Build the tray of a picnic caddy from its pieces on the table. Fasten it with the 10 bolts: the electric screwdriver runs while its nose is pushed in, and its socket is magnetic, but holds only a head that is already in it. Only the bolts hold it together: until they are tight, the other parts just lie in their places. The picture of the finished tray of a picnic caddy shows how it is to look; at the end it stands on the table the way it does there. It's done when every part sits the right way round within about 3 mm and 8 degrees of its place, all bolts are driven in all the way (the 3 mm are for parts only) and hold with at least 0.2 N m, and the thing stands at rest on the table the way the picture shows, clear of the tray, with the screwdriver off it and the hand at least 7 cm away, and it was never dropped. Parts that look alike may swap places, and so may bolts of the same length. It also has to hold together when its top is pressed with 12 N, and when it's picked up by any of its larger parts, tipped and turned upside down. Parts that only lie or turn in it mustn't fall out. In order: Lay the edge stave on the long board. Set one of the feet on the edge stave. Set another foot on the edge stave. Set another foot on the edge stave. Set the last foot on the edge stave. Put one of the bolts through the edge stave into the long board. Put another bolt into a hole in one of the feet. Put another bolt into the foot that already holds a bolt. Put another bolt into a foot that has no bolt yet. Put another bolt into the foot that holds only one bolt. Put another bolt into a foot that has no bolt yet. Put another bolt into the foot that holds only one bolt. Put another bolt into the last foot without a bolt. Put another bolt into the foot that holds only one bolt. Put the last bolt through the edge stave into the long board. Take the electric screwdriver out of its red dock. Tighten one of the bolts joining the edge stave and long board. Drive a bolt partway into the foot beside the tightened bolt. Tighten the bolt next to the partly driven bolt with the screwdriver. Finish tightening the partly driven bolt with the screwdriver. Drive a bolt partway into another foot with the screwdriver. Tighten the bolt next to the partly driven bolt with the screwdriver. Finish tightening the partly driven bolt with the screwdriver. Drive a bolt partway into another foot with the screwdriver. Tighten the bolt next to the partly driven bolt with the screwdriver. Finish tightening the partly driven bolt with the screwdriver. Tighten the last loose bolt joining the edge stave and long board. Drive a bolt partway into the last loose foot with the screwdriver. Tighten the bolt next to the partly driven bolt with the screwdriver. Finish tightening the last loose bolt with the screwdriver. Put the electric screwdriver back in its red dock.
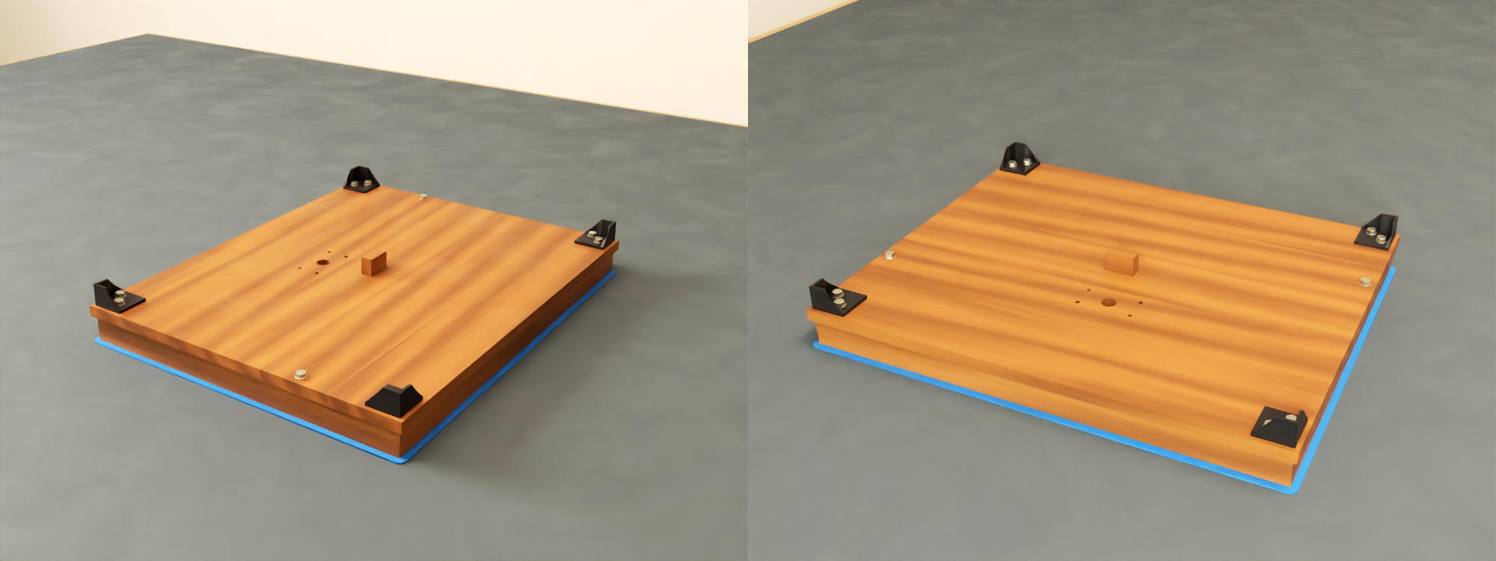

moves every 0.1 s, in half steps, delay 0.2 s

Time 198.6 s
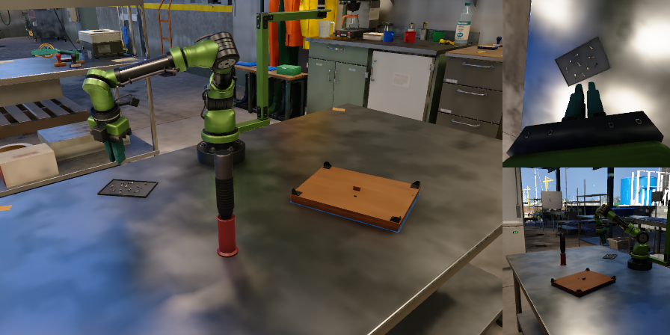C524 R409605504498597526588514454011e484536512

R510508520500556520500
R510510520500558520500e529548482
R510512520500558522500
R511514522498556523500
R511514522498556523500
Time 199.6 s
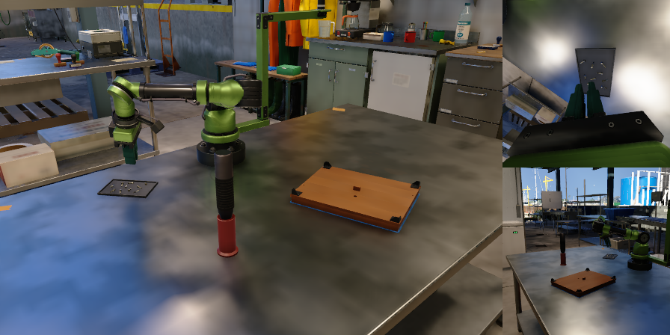C524 R415611516488594532482529406011e500565503

R510516520494556524500
R510518518495556525500
R510520518495554525500e507572503
R507522517494552524500
R507526513494548522500
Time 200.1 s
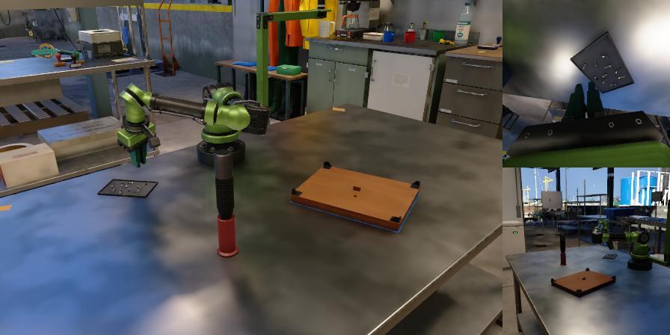C524 R418616521484592535431514429011e503584503

R504530507495534515500
R503534504498520509500
R500526502499510504500e505518507
R500514500500504502500
Re504492501
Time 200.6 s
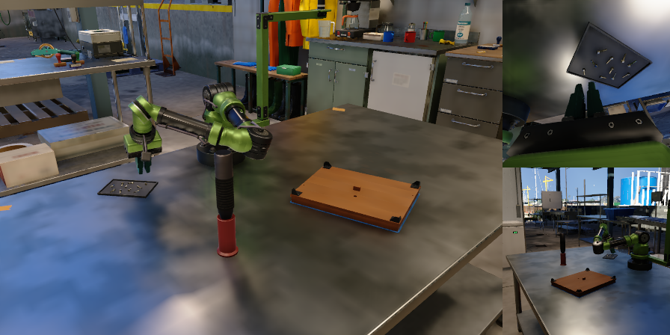C524 R419624524481591537410499456011e504596505

hold
hold
hold
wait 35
R500502500509502504500e509504504
R502504498527504511500e521510512
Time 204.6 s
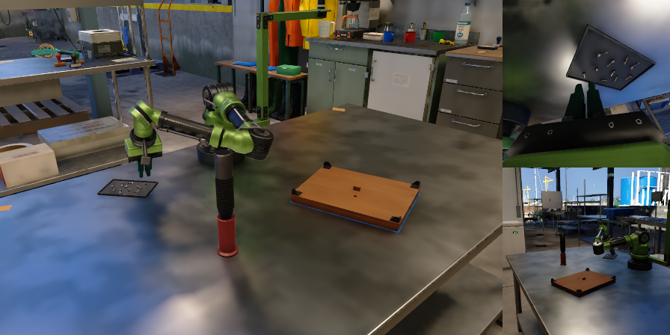C524 R419625524481591537410499456011e505595505

R503506495540504517500e525514515
R501506496542504518500e521512514
R501506496542504518500e514508509
R501508496542504518500e509506506
R502512498534504516500e505504503
